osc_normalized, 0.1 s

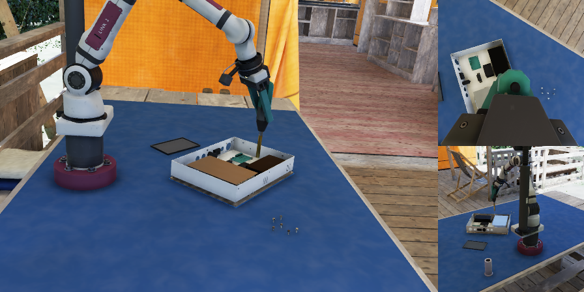R 487 -24 223, 38 19 -91, 45 -90 0, 34. Camera 283 -1167 557, 7 93 -35, 100 -5 8

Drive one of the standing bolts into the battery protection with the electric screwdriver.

[0.052, -0.130, -0.010, 0.001, -0.002, -0.114, 0.99]
